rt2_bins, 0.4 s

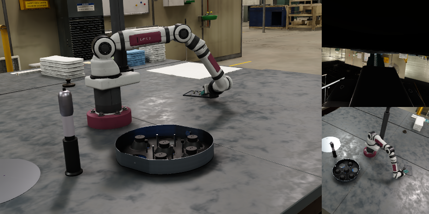R 8 535 15, -83 42 -37, -45 -89 0, 6. Camera 1169 -741 435, -73 63 -27, 66 75 -5

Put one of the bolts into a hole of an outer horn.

0 140 112 157 131 116 128 244
